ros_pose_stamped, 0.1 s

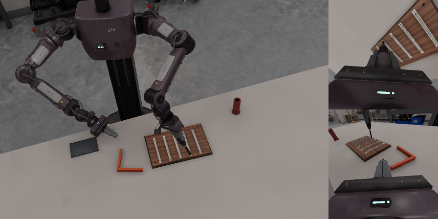R 475 -1 840, 48 83 -28, 87 -50 0, 2. L 573 333 913, 11 35 -93, -62 -71 -34, 32. Base. Camera 1642 324 2324, -66 -3 -75, 3 100 -7
right_pose: {position: {x: 0.4755, y: -0.0011, z: 0.8397}, orientation: {x: -0.694, y: -0.399, z: -0.518, w: 0.301}}
right_gripper: {position: 0.0018}
left_pose: {position: {x: 0.5733, y: 0.3331, z: 0.9134}, orientation: {x: -0.923, y: 0.335, z: 0.010, w: 0.187}}
left_gripper: {position: 0.0316}
base: {forward: 0.0000, left: 0.0000, turn_left: 0.000}

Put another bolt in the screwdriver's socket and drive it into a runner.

right_pose: {position: {x: 0.4753, y: -0.0010, z: 0.8390}, orientation: {x: -0.692, y: -0.400, z: -0.521, w: 0.299}}
right_gripper: {position: 0.0000}
left_pose: {position: {x: 0.5714, y: 0.3218, z: 0.9131}, orientation: {x: -0.917, y: 0.337, z: 0.008, w: 0.214}}
left_gripper: {position: 0.0000}
base: {forward: 0.0000, left: 0.0001, turn_left: 0.000}
